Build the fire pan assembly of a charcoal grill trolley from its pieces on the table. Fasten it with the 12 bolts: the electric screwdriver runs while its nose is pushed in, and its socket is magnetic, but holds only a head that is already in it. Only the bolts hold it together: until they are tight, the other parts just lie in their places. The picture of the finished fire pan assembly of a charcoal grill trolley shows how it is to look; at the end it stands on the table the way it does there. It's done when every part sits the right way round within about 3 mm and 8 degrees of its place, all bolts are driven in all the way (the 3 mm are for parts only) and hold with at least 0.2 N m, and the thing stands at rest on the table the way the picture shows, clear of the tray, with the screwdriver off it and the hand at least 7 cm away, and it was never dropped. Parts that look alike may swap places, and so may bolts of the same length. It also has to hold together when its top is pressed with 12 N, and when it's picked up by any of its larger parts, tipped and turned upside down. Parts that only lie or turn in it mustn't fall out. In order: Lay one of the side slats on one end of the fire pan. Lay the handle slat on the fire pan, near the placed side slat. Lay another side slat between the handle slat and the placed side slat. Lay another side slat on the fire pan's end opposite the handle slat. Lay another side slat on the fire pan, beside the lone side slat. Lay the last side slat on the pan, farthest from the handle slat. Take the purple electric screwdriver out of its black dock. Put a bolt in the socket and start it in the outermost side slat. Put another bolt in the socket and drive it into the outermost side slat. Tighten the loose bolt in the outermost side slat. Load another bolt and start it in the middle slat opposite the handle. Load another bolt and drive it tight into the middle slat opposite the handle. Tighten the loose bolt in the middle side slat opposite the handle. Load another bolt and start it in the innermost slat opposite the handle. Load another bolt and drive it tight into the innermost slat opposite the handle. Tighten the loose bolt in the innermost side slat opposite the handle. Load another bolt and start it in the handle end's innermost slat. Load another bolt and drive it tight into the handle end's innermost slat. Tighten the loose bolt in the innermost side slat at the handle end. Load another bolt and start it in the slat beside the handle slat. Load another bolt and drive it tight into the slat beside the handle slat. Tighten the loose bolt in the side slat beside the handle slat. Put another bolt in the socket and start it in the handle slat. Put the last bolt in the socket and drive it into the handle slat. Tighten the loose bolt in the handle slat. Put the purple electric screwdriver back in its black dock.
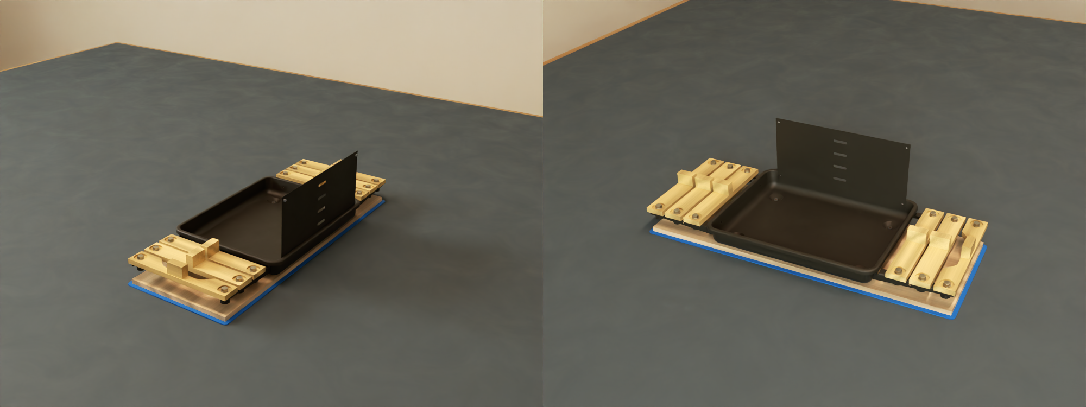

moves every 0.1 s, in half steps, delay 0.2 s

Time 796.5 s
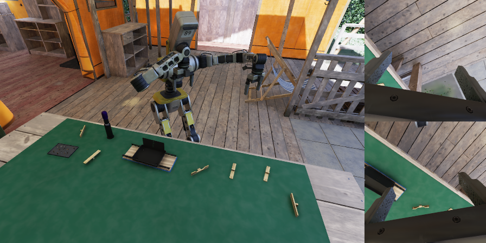C536 R502632513501600499583500556110e446610483 L616645531500600501583500556110e611610600

R499502497 B556500500
L499502497500502500500 B561500500
B562500501
L502502501500500500500 B559500501
B553500500
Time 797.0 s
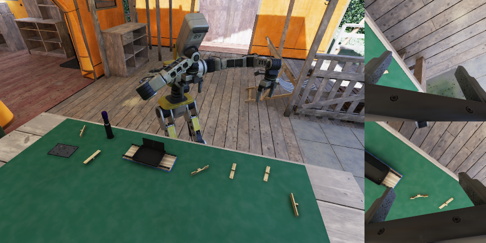C536 R516632491500600500584500555110e459610461 L630646507500600500584500554110e626610576

L497498501 B545500500
B535500501
L499498502 B523500501
B510500499
R496498502498502499500 L497498501 B501500495
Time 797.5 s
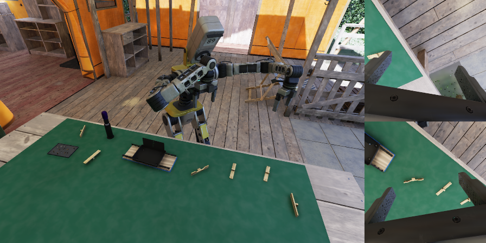C536 R531632467500600500583500555110e475610437 L645646484499600500584500555110e640610553

R490498501498504499500 L492498490498502499500 B499500486
R483500497500506500500 L486500474500506500500 B501500475
R477502495502508501500e472496503 L480500461500508500500 B502500464
R473500495500508500500 L476500459500510500500e485490464 B503500454
R472498499500508500500 L475498465500510500500 B503500446
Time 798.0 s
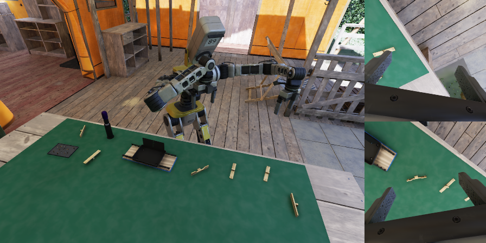C536 R527632465500600500587500549110e470611437 L642646474500600500587500549110e641610544

R474500500500508500500 L475500468500508500500 B503500438
R478502501500508500500 L476502471500506500500 B503500432
R482500503500506500500 L474498477498506499500 B503500427
R483498504500506500500 L479498484498506499500 B503500424
R488500504 L484500488 B503500422
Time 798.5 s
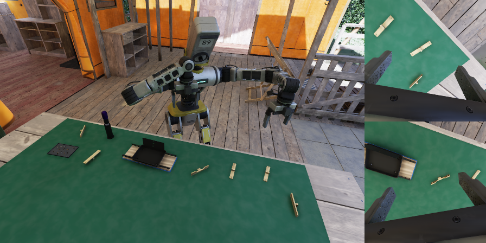C536 R503632464500600500598500522110e440610452 L615646440499600501598501522110e631608508

R493500503500502500500 L489502491500502500500 B504500422
R497500501 L495500497 B504499424
L502500501 B503499427
R503500499 L507500504 B503500431
R509500496500498500500 L515500507500498500500 B502500436
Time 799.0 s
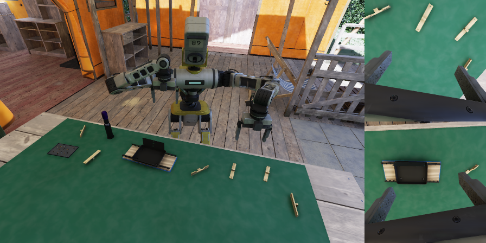C536 R477632472500600500599500489110e413611479 L575646412500600501599500489110e611608472

R513500491500496500500 L523500505500496500500 B502500443
R514500490500494500500 L528500508500494500500 B502500452
R516500489500492500500 L534498510500492500500 B502500462
R520500484500492500500 L540500508500492500500 B501500472
R521500482500492500500 L542500508500492500500 B501500482
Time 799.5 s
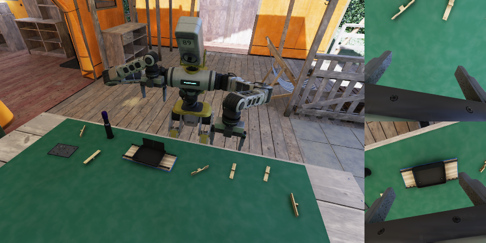C536 R463632480501600499595499470110e402610501 L549646403500600501595500470110e596608453

R522500483500490500500 L546500510500490500500
R520500484500490500500 L546500510499490502500
R516500486500494500500 L535500508500492500500
R510500492500496500500 L520500506
L508500503
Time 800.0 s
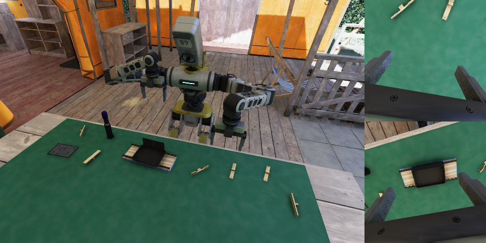C536 R464632478501600500596499472110e404610502 L550646403500600500596500472110e600609452

L504500500500500500500
R502500501
L500500500
hold
hold
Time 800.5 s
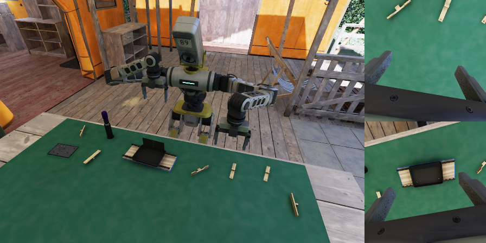C536 R466632478501600500597499474110e405610500 L554646403500600500596500474110e602610453

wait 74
L504510505500496500500
L510526511500490500500
L519546519500478500500
L525562528500464500460
L531572534500452500460
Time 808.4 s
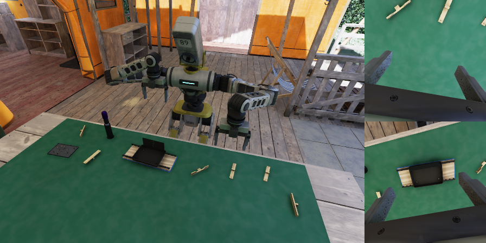C536 R465632478501600500597499474110e405610500 L554648404500600500597500477110e604611454

L532578539500442500460
L534578540500436500460
L532574539500432500460
L530574538499432502482
L530576538499432502500
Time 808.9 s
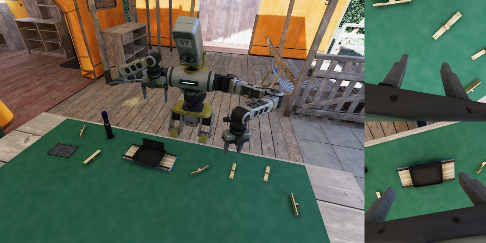C536 R466632478501600500597499474110e405610500 L563668414501600500597500524040e617619461

L530578538500432500500
L530578535500434500500
L526580533500438500500e522514526
L524584529500444500500
L516576520500462500500
